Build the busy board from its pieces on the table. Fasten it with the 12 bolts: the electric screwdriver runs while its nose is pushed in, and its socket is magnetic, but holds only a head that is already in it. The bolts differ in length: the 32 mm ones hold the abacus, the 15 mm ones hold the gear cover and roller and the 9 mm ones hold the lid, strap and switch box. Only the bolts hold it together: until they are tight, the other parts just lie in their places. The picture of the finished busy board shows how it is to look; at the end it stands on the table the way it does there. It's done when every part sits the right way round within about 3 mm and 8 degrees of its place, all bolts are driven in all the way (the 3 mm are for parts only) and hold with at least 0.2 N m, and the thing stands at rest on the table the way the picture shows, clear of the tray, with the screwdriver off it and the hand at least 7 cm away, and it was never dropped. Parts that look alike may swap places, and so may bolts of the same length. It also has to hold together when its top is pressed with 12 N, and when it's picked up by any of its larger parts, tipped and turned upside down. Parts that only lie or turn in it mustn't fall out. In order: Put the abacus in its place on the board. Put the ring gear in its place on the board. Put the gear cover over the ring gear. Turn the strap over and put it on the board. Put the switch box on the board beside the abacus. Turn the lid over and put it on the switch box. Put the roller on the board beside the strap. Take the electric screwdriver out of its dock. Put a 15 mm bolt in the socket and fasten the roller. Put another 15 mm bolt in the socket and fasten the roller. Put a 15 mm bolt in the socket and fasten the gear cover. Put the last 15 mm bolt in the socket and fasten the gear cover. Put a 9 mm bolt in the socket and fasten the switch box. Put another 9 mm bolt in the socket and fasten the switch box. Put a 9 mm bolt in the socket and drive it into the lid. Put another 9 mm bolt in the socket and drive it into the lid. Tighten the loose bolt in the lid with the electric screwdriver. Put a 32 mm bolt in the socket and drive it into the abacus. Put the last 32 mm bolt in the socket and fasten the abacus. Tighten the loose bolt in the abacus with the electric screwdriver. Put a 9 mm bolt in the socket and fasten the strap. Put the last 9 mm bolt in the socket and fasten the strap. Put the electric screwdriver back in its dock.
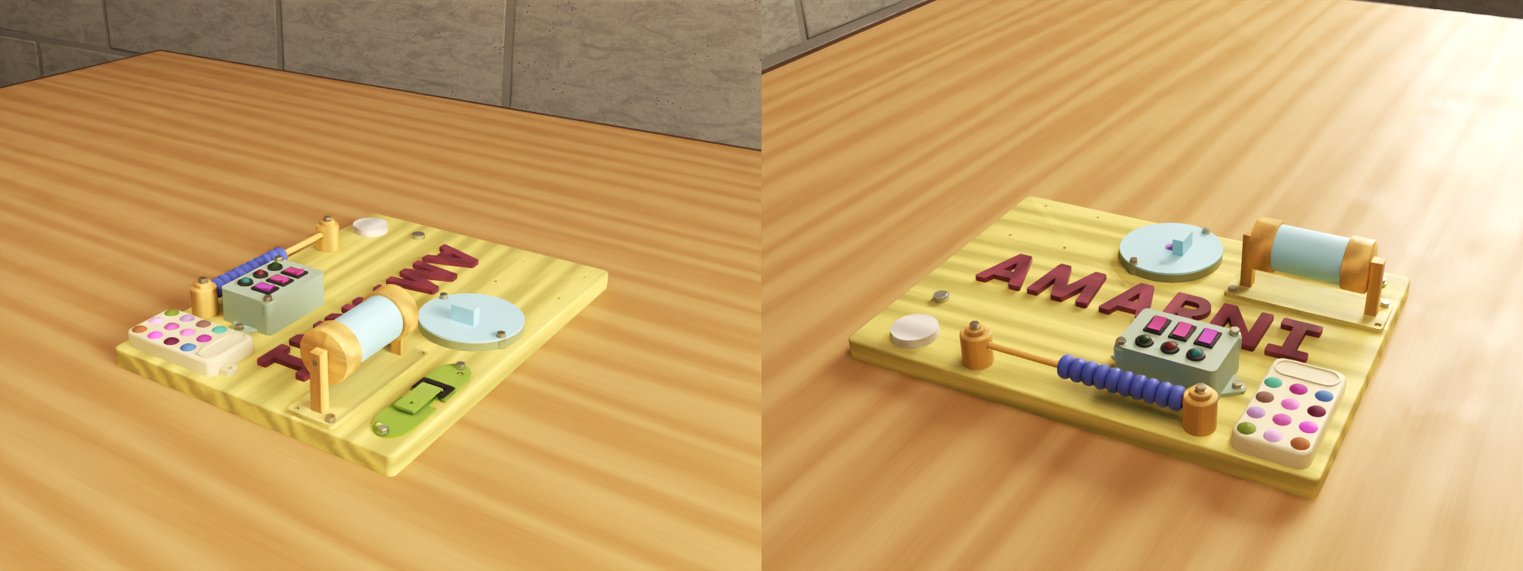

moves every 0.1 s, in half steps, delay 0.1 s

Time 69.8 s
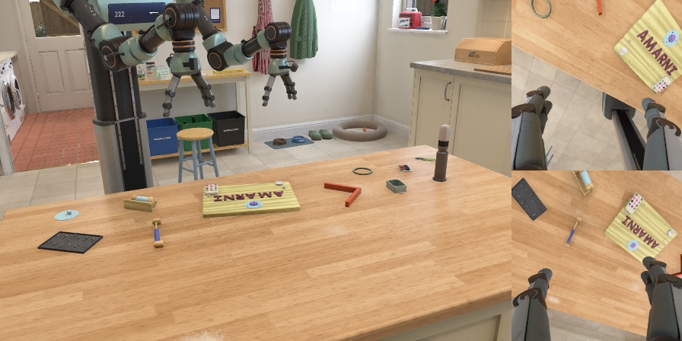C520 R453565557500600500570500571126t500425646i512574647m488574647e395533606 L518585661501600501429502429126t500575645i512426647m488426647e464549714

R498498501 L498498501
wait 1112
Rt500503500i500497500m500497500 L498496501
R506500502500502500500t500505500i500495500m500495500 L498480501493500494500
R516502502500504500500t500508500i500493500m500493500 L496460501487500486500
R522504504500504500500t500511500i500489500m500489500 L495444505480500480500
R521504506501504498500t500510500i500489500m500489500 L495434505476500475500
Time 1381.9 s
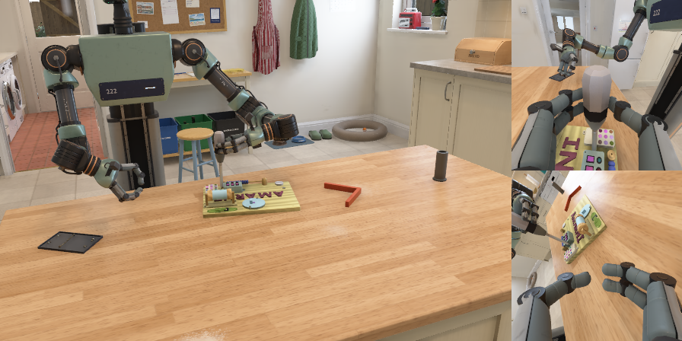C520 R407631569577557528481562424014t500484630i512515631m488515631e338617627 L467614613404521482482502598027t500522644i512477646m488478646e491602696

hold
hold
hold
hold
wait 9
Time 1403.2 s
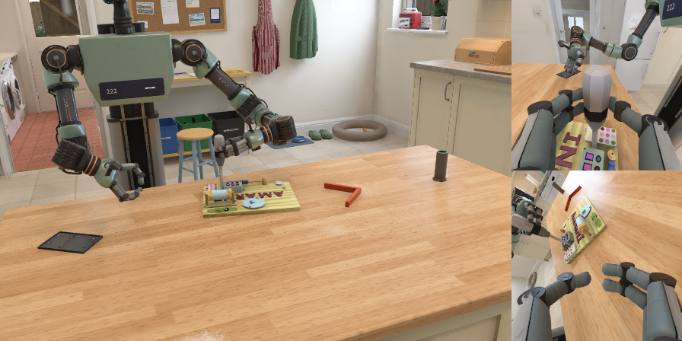C520 R407631569577557528481562424014t500484630i512515631m488515631e338617627 L466617613406521473473502596027t500522644i512477646m488478646e491601702

hold
hold
hold
hold
hold
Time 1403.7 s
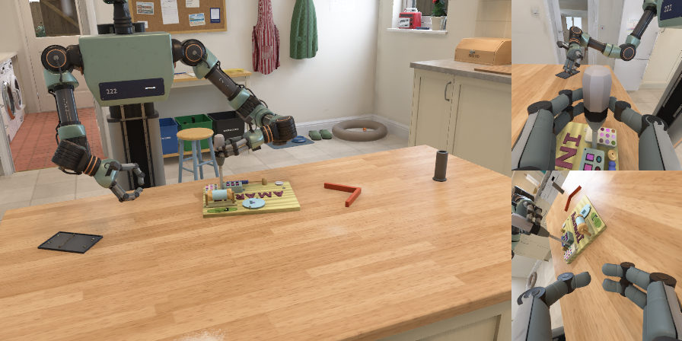C520 R407631569577557528481562424014t500484630i512515631m488515631e338617627 L466616613406521474474502597027t500522644i512477646m488478646e491602700

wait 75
Lt500468484
hold
hold
hold
hold
hold
hold
hold
hold
hold
hold
hold
hold
hold
hold
hold
hold
hold
hold
hold
hold
hold
hold
hold
hold
hold
hold
hold
hold
hold
hold
hold
hold
hold
hold
hold
hold
hold
hold
hold
hold
hold
hold
hold
Lt500469485
L498490501
L498482501
L498476501
L498476501
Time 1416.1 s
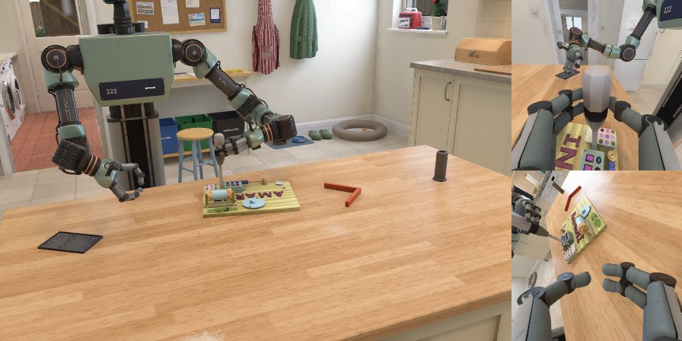C520 R407631569577557528481562424014t500484630i512515631m488515631e338617627 L466615613406521474474502597027t500522644i512477646m488478646e492601701

L495484503
hold
L498496501
hold
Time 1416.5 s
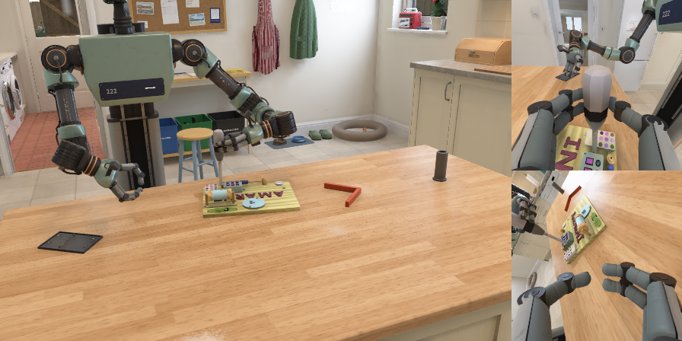C520 R407631569577557528481562424014t500484630i512515631m488515631e338617627 L466612613406521474474502597027t500522644i512477646m488478646e493600701

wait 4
R498496501
R498486501e501488498 L498486501e499490496
R498470501e501470498 L498468501e499474496
R498456501e501454498 L497452503e499458496
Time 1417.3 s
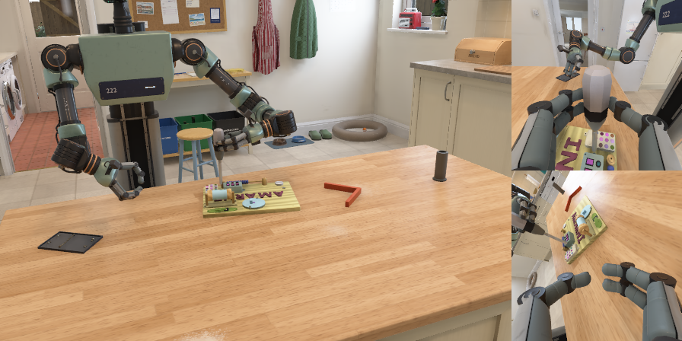C520 R407629569577557528481562424014t500484630i512515631m488515631e338616627 L466610613406521474474502597027t500522644i512477646m488478646e493599701

R498450501e501448498 L497448503e497452495
R498450501e501448498 L497448503e497452495
R498456501e500454500 L498456501e495458495
R498468501e500464500 L498468501
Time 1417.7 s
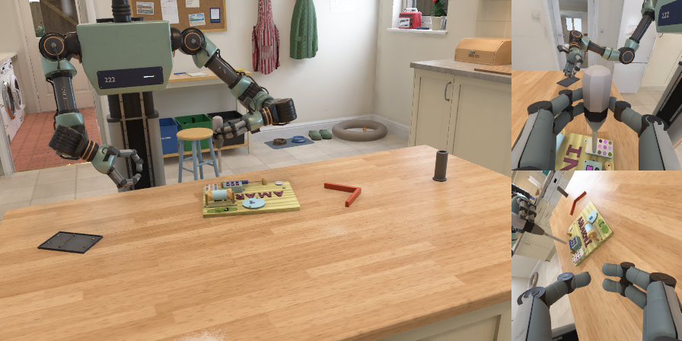C520 R407619569577557528481562424014t500484630i512515631m488515631e338606627 L466600613406521475474502597027t500522644i512477646m488478646e493589701

L498486501
hold
hold
hold
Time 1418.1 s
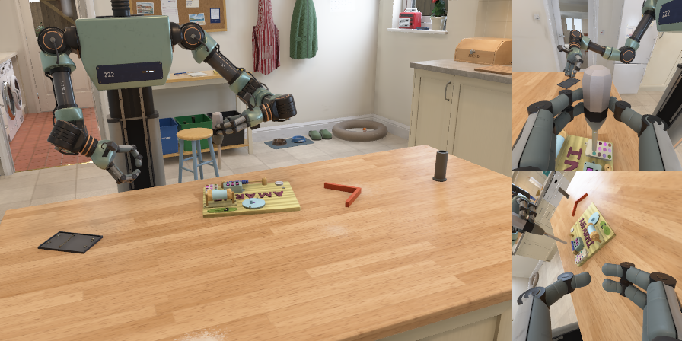C520 R407617569577557528481562424014t500484630i512515631m488515631e338602627 L466597613406521474474502597027t500522644i512477646m488478646e493585701

hold
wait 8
R492500500501502502500 L496492499499500502500
R479506492502510507500 L489482493498496506500
R465516482504520516500 L477476479499492512500
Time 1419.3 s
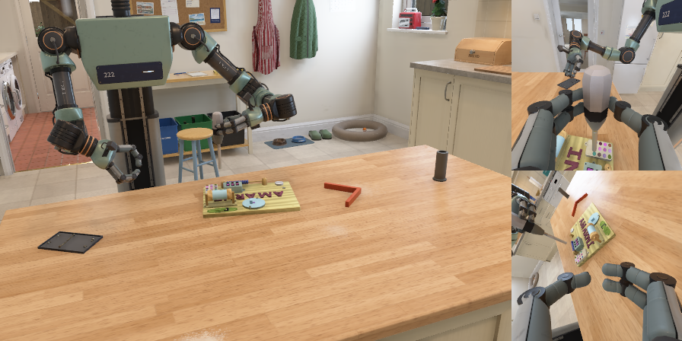C520 R407617569577558527480563425014t500484630i512515631m488515631e338602627 L466597613405520474474502597027t500522644i512477646m488478646e493585701

R449524474506530522500 L457476460497484520500
R436532468509536529500 L443478443497478528500
R431536465510540532500 L437480440496476532500
R429536462512542534500 L438478438496474532500
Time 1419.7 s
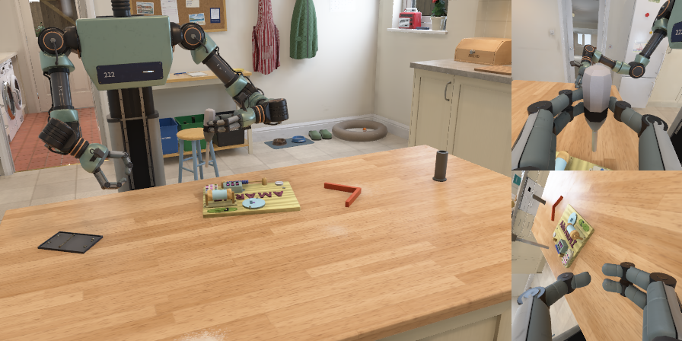C520 R397622564571569515455561434014t500484630i512515631m488515631e331603628 L458592604407506464464499593027t500522644i512477646m488478646e487591699

R427538462512542534500 L438476438495472534500
R429534462510542534500t500501500i500499500 L439476440496474532500
R429532462510542534500 L442478445496476530500
R429532462511542536500 L450480456497478526500
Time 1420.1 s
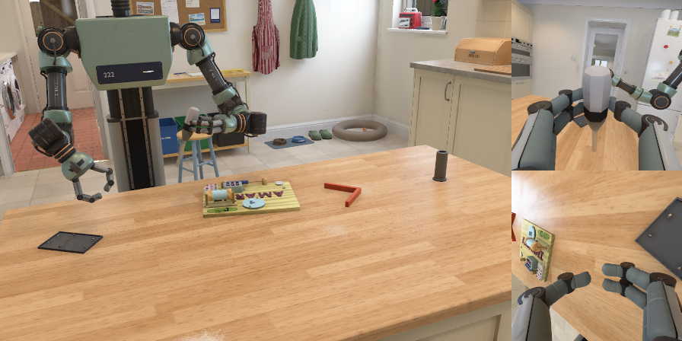C520 R381631555554584502424550459014t500484630i512515631m488515631e325603627 L445587589417482447448490585027t500522644i512477646m488478646e470601696

R431536463511542536500 L463486469499484520500
R431536463510542534500m500499500 L477492479499490512500
R432536461510542534500 L490494491
R434534462509540536500
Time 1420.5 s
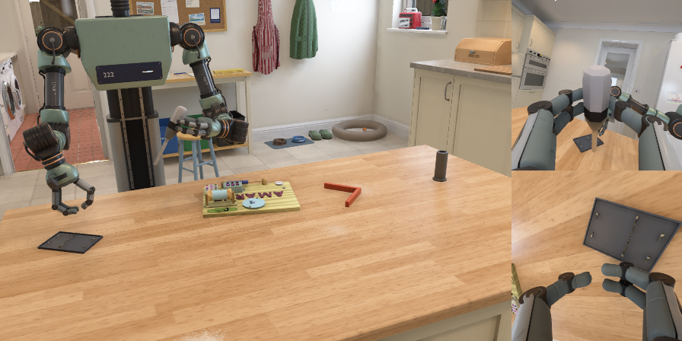C520 R365639546530595496405530491012t500485630i512514631m488515631e324601623 L437584581428470438440483578027t500522644i512477646m488478646e456606693

R435532464510538534500
R442528470509534529500
R458522480505524520500
R472514488503516513500
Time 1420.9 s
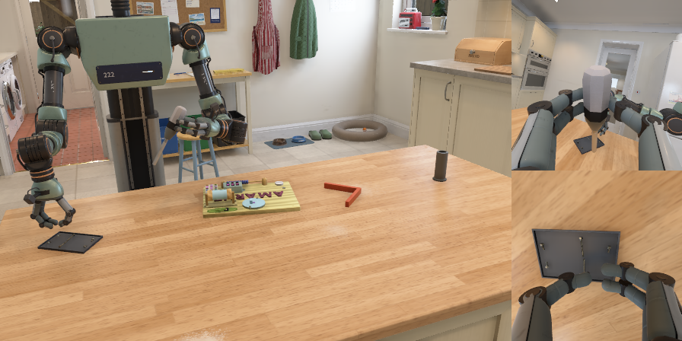C520 R351646538506600499402506520012t500485630i512514631m488514631e326598615 L437584581428469437439483578027t500522644i512477646m488478646e456606693

hold
hold
hold
R499498502
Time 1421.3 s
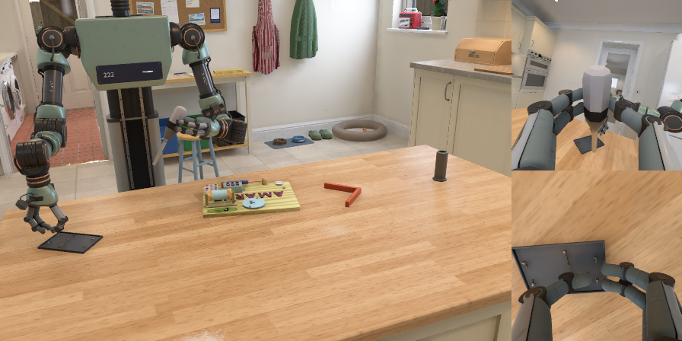C520 R347648537500600500404500527012t500485630i512514631m488514631e326596614 L437584581428469437440483578027t500522644i512477646m488478646e456606693

hold
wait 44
Rt500502500i500498500m500498500
R499510502t500502499i500499499m500498499
R502526501t500505497i500496498m500496498
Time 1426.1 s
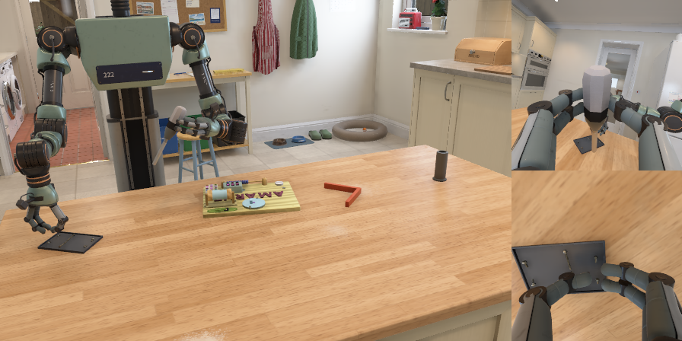C520 R347649537500600500404500527011t500486630i512513631m488513631e326596614 L437584581428469437440483578027t500522644i512477646m488478646e456606693

R502528501499502502500t500508496i500494497m500494497
R500522500t500506497
R499512502t500498503i500501502m500502502
R499504502t500495503
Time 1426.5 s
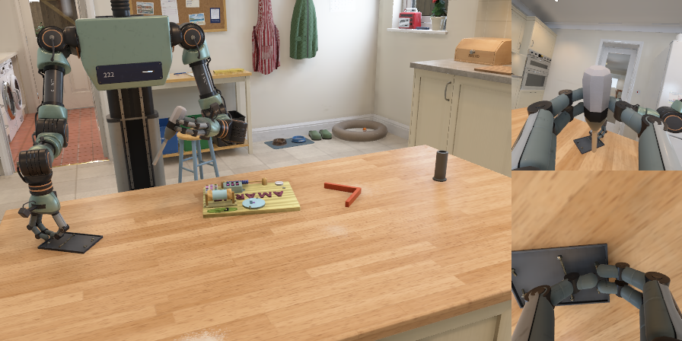C520 R347654536499600500404499528000t500492626i512508628m488508628e327596614 L437584581428469437440483578027t500522644i512477646m488478646e456606693

R501500502
R504500501
R506498500
R506498500
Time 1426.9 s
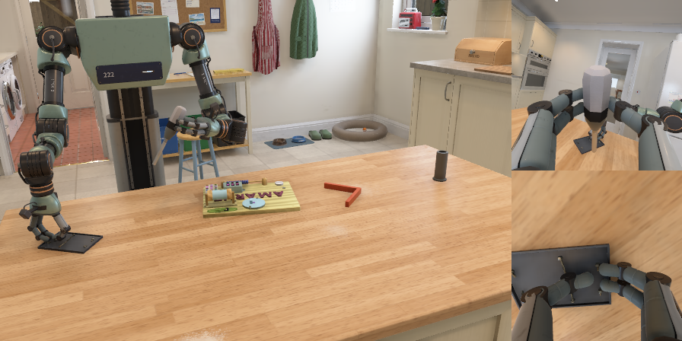C520 R348655536499600500404499528007t500487629i512511631m488512631e328596613 L437584581428469437440483578027t500522644i512477646m488478646e456606693

R508496500
R508496500
R506496500
R504496499
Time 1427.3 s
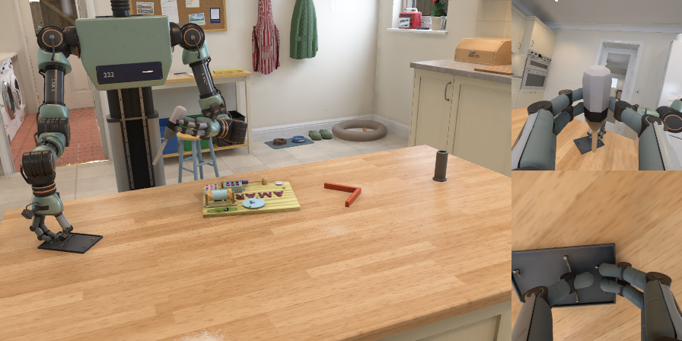C520 R350655536499600500404499528007t500487629i512511631m488512631e329596613 L437584581428469437440483578027t500522644i512477646m488478646e456606693

R500490500502496501500
R495480503504492501500i500501500
R493478504510486503500
R493480504515476506500t500499500i500501500
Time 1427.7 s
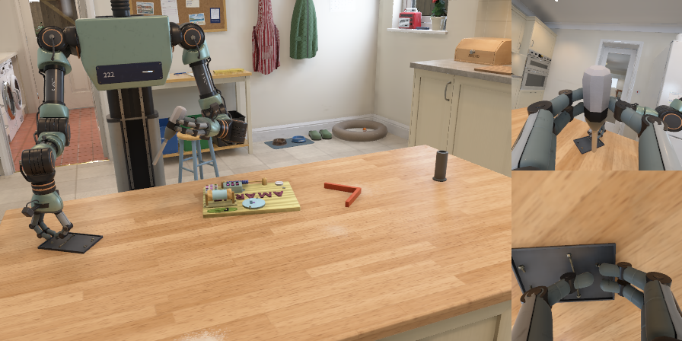C520 R350652536498600502403498524008t500487629i512511631m488512631e330595612 L437584581428469437440483578027t500522644i512477646m488478646e456606693

R493482504519472507500
R495484505519474507500
R497488503512482503500
hold
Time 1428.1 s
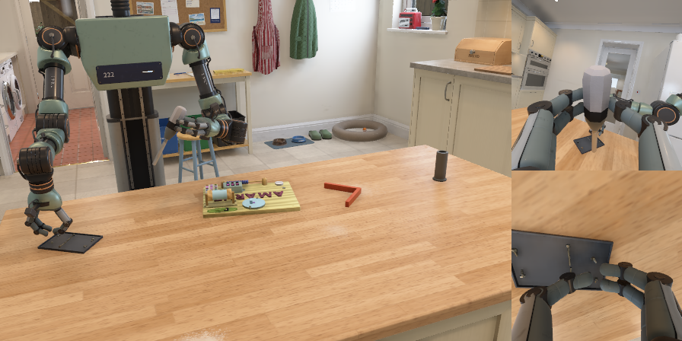C520 R349649536492599514400491504009t500486629i512512631m488512631e332591606 L437584581428470437440483578027t500522644i512477646m488478646e456606693

R497496503
hold
hold
hold
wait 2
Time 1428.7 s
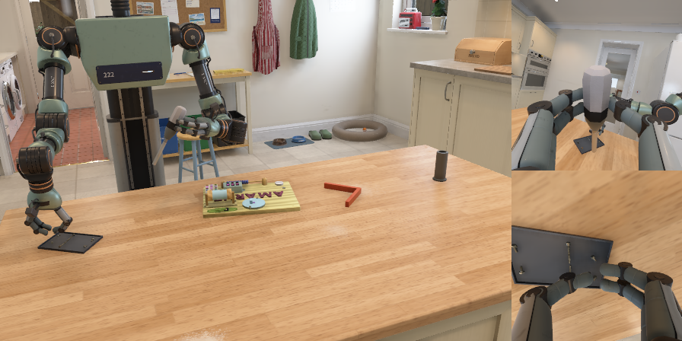C520 R348649536492599515400491503009t500486629i512512631m488512631e332590605 L437584581428469437440483578027t500522644i512477646m488478646e456606693

hold
R499498502
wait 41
R500504500502496501500t500501500
R501514498501488502500
R501522498499484502500
R500522500500490500500
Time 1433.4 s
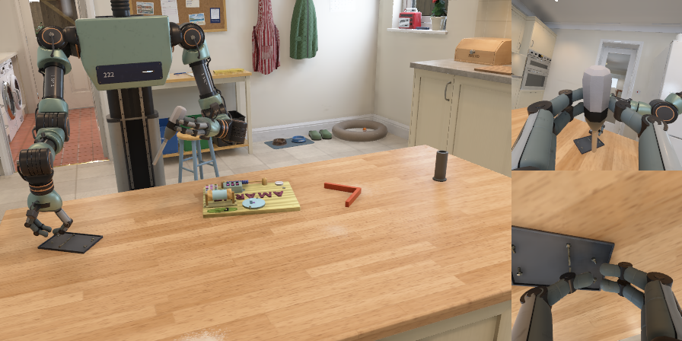C520 R348651536490598515400491499008t500487629i512512631m488512631e333589604 L437584581428469437440483578027t500522644i512477646m488478646e456606693

R499516502
hold
R499500502
hold
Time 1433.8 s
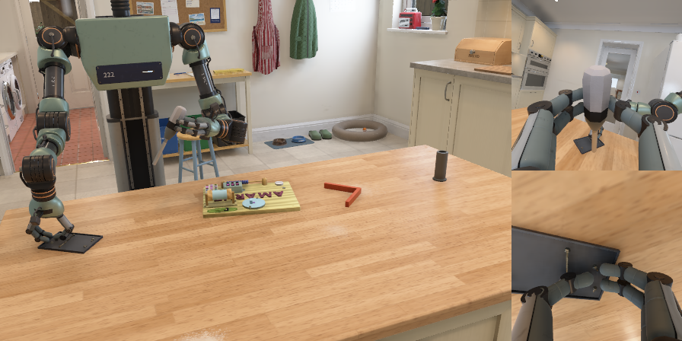C520 R348654535490598515401491494008t500487629i512512631m488512631e334589604 L437584581428469437440483578027t500522644i512477646m488478646e456606693

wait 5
R499502502
R499504502
R499504502
R499504502
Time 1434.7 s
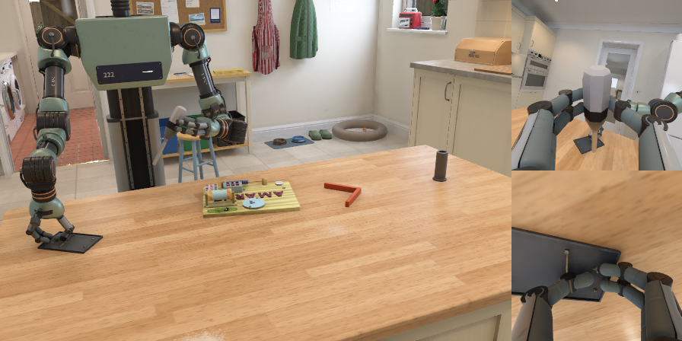C520 R349655535490598515401491494008t500487629i512512631m488512631e334589604 L437584581428469437440483578027t500522644i512477646m488478646e456606693

R499504502
R499498502
Ri500500501
hold
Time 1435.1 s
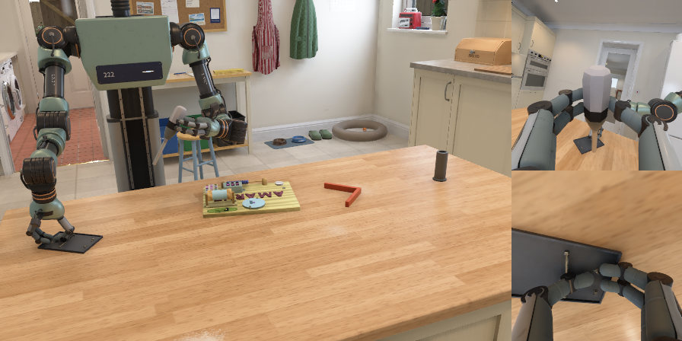C520 R349656535490598515401491494008t500487629i512512630m488512631e334588604 L437584581428469437440483578027t500522644i512477646m488478646e456606693

hold
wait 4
Rt500503500i500497500m500496500
R499500504t500505500i500495500m500495500
R499504502i500495500m500495499
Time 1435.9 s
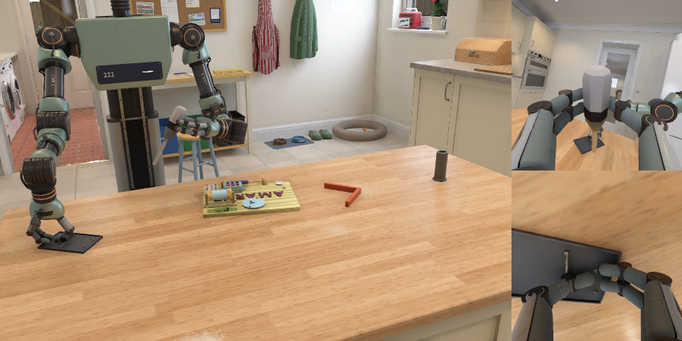C520 R349656535490598515401491494005t500489629i512511630m488510631e334588604 L437584581428469437440483578027t500522644i512477646m488478646e456606693

Rt500504500i500495500m500495499
Rt500503501i500496501m500496500
R499502504t500500499i500500501m500499500
Rt500501499i500499500m500498499
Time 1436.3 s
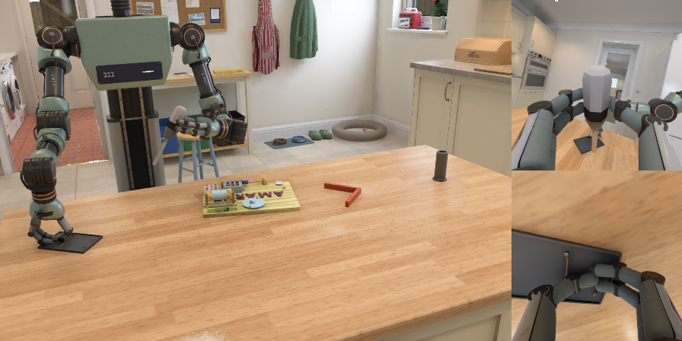C520 R349656535490598514401491494000t500494629i512505630m488505631e334588603 L437584581428469437440483578027t500522644i512477646m488478646e456606693

hold
Rt500502499i500499500m500498499
hold
hold
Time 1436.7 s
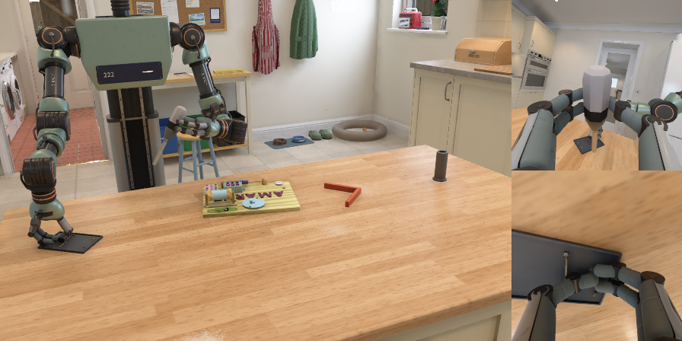C520 R348656535490598514401491494000t500494628i512505629m488504630e334588604 L437584581428469437440483578027t500522644i512477646m488478646e456606693

hold
hold
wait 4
R499496504
R501490504
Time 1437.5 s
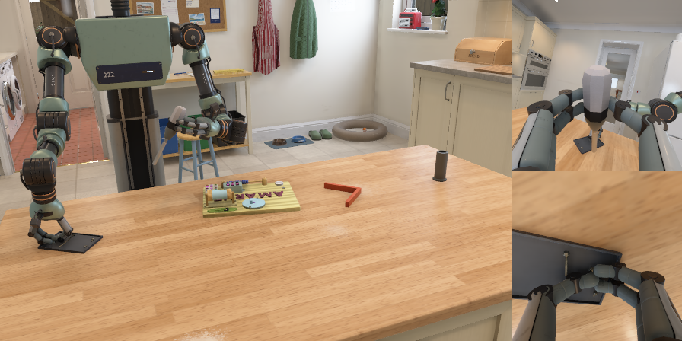C520 R349656535490598515401491494000t500494628i512505629m488504630e334588604 L437584581428469437440483578027t500522644i512477646m488478646e456606693

R501480502
R503470505501498498500
R515466514498494491500
R531464523497486481500
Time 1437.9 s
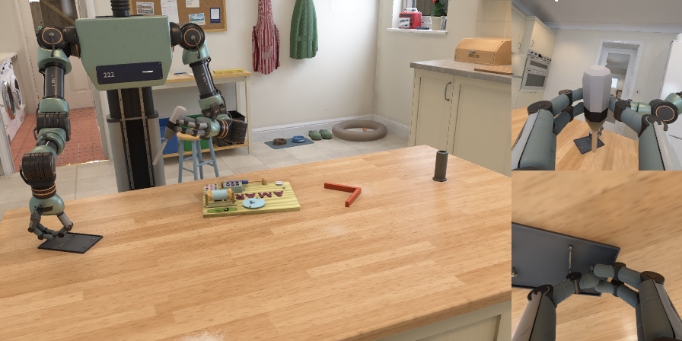C520 R349652536491599515401492493000t500494628i512505629m488504630e334589604 L437584581428469437440483578027t500522644i512477646m488478646e456606693

R553466535494476469500
R567470543492470461500
R574472549491468456500
R576470547492468454500
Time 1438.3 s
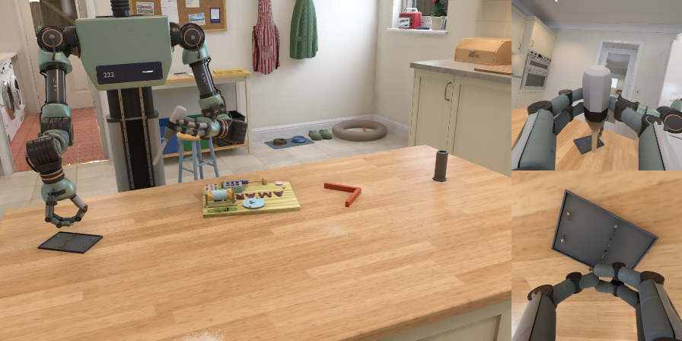C520 R362645543513599509405515474000t500494628i512505629m488504630e332596613 L437584581428469437440483578027t500522644i512477646m488478646e456606693

R574470547493466455500
R574472549493466455500
R576472549492466454500
R578472550492468452500
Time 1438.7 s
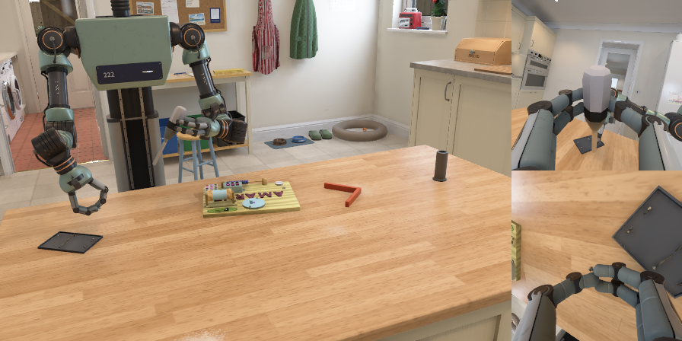C520 R380639553543590511424542450000t500494628i512504629m488504630e331601622 L437584581428469437440483578027t500522644i512477646m488478646e456606693

R578472548492468452500
R578474548492466454500
R575474545491468456500
R570476541492472461500
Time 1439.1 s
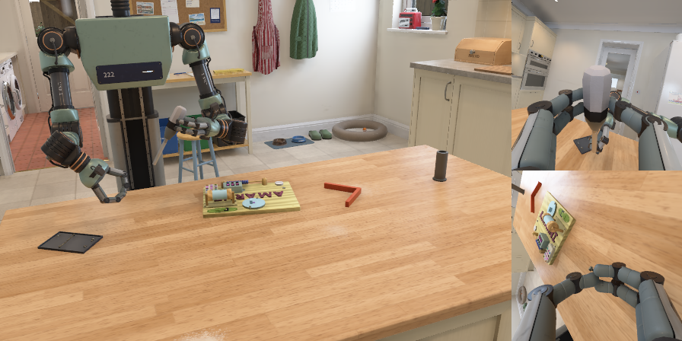C520 R398633563567572519457559432000t500494628i512504629m488504630e333603627 L437584581428469437440483578027t500522644i512477646m488478646e456606693

R553480533494478469500
R534486521497484479500
R515492512499492487500
hold
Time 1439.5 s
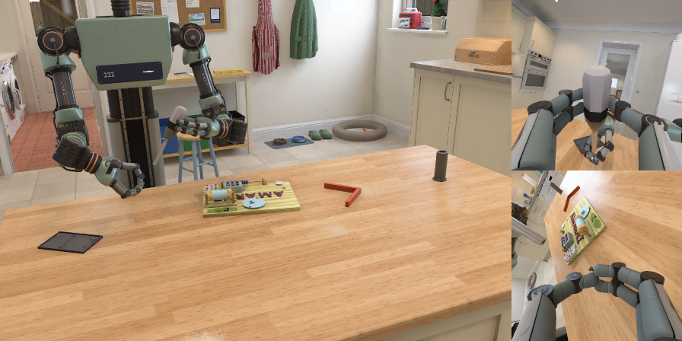C520 R408630569577558528480563425000t500494628i512504629m488504630e338603629 L437584581428469437440483578027t500522644i512477646m488478646e456606693

hold
hold
hold
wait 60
L494504498496506499500
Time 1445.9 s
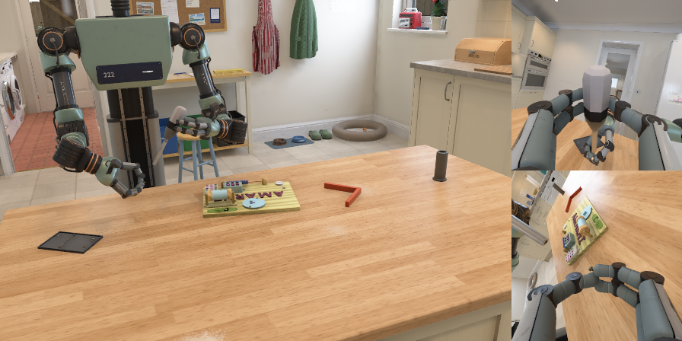C520 R408630569577557528480563425000t500494628i512504629m488504630e338603629 L437584581428469437440483578027t500522644i512477646m488478646e456606693

L488514491492516498500
L483518485488522497500
L483520485486524498500
L481522487488524499500
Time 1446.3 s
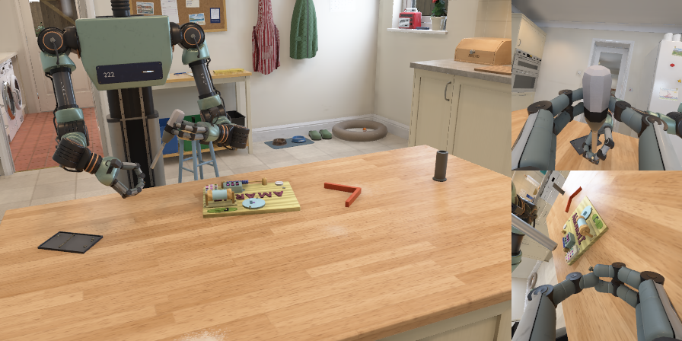C520 R408630570577557527480563425000t500494628i512504629m488504630e338603629 L435587579422467447447488584027t500522644i512477646m488478646e455606685

L481522487488522497500
L484518491491514495500
L486516496
L492508500500502500500
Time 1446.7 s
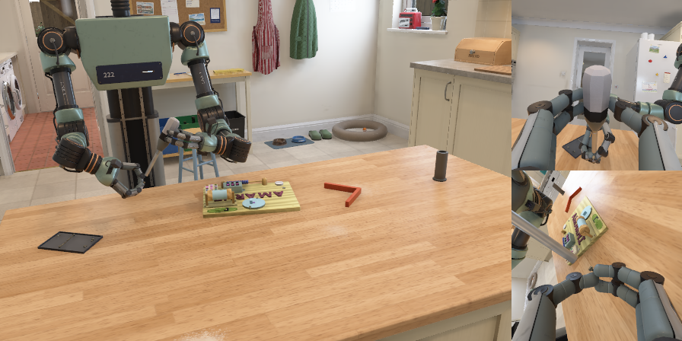C520 R408630569577557528480563425000t500494628i512504629m488504630e338603630 L431592576415465462461496592027t500522644i512477646m488478646e454603672

L496500501
hold
hold
hold
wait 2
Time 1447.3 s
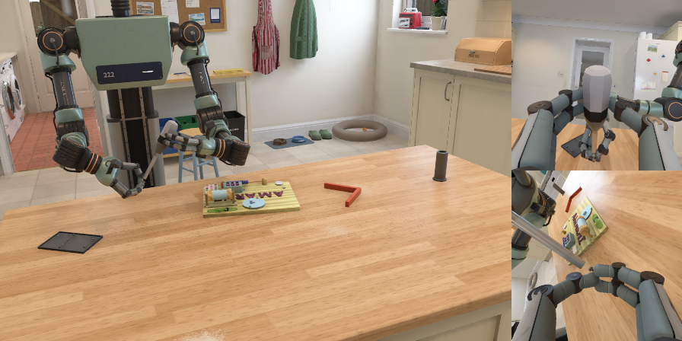C520 R408630569577557528480563425000t500494628i512504629m488504630e338603630 L430594576414465463462496592027t500522644i512477646m488478646e453603671

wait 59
L499498504
L501500504
R499496502 L501502502
L501502502
L499500502
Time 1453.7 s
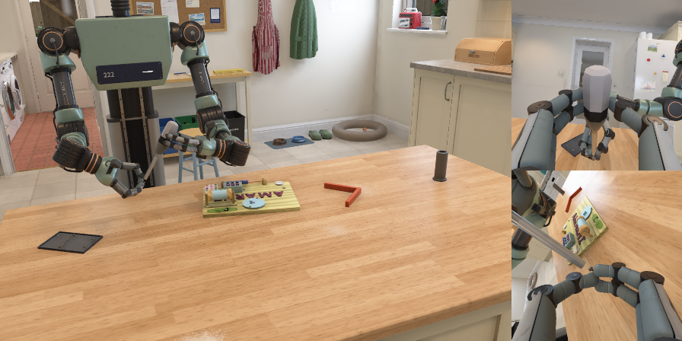C520 R408630569577557528480563425000t500494628i512504629m488504630e338603630 L430594576414465463462496592027t500522644i512477646m488478646e453603671

L497500503
L497500503
L496502501
hold
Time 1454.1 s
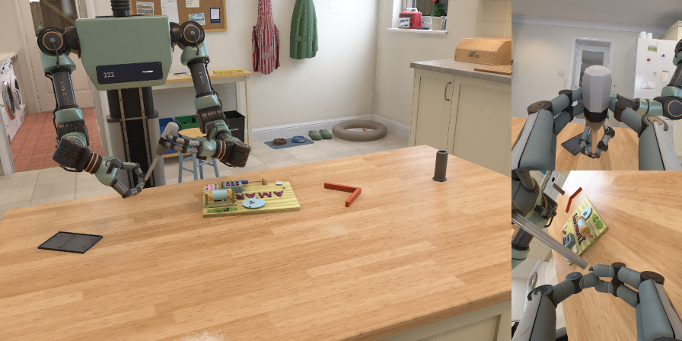C520 R408630569577557528480563425000t500494628i512504629m488504630e338603630 L430595576414465463462496592027t500522644i512477646m488478646e453603671

L496500501
L496502501
hold
L498500501
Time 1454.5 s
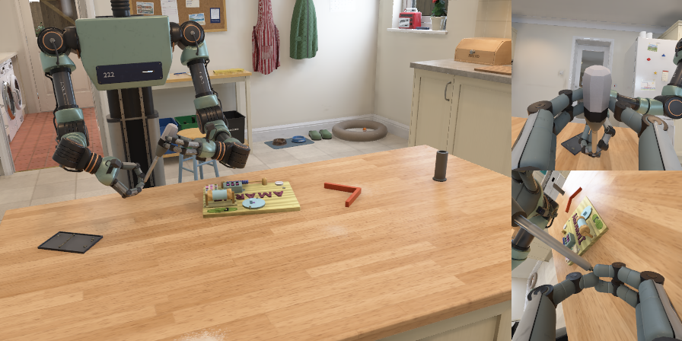C520 R409630569577557528480563425000t500494628i512504629m488504630e338603630 L430596576414465463462496592027t500522644i512477646m488478646e453603671

L495500503
L495500503
hold
L498500501
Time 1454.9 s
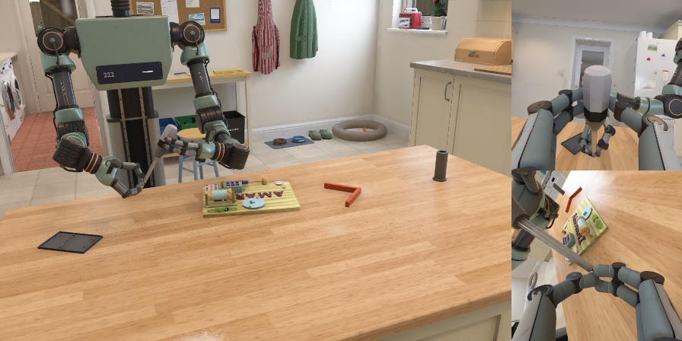C520 R408630569577557528480563425000t500494628i512504629m488504630e338603630 L429597576414465463462496592027t500522644i512477646m488478646e453603671

hold
hold
hold
R499498502 L499496502
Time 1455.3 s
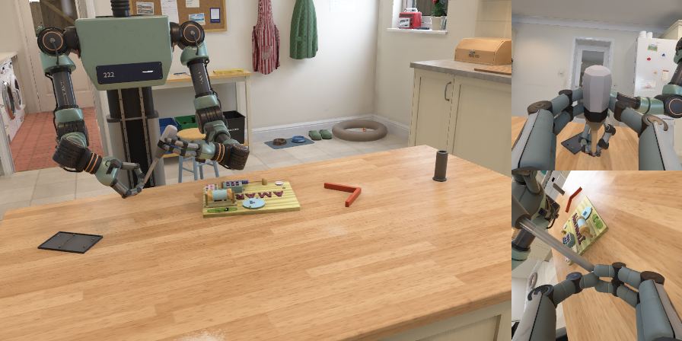C520 R408630569577557528480563425000t500494628i512505629m488504630e338603630 L429597576414465463461496592027t500522644i512477646m488478646e453603670

L501494502
L501490502
L501488504
hold
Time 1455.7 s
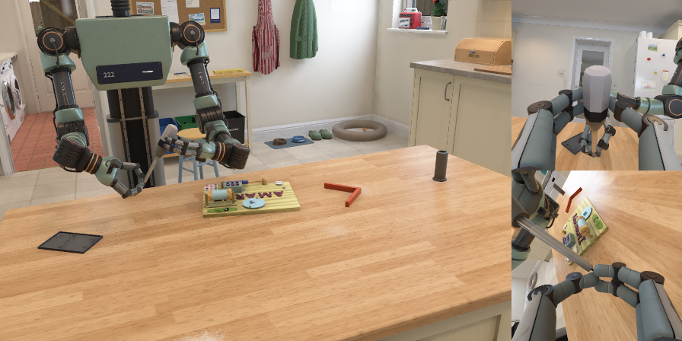C520 R409630569577557528481563425000t500494628i512505629m488504630e338603630 L430596576414465463462496592027t500522644i512477646m488478646e453603671

Rt500502499m500498499
Ri500499500 L499496502
Ri500498499m500497499
Rt500502499
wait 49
R498500501t500499500i500502501m500501500 L499494502
Rt500493501i500507501m500507500 L503490505
